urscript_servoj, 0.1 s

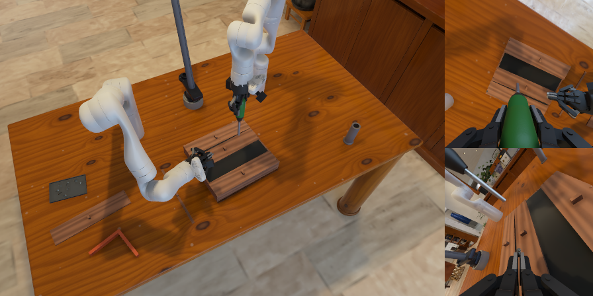R joints -14 55 -17 99 -41 71 96, 403 -110 878, -44 78 -45, 71 -1 -71, 2. L joints 26 18 -22 85 7 77 -79, 381 41 1074, 1 -1 -100, 50 -87 1, 39. Camera 1078 -391 1966, -51 27 -82, 45 89 1
servoj([-0.2359, 0.9656, -0.3022, 1.7304, -0.7133, 1.2343, 1.6739]) # right
rq_move(250) # right
servoj([0.4546, 0.3165, -0.3874, 1.4850, 0.1268, 1.3500, -1.3738]) # left
rq_move(140) # left

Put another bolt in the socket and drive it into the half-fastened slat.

servoj([-0.2498, 1.0344, -0.3988, 1.6818, -0.7077, 1.2184, 1.8838]) # right
rq_move(255) # right
servoj([0.4549, 0.3163, -0.3874, 1.4819, 0.1268, 1.3538, -1.3738]) # left
rq_move(255) # left
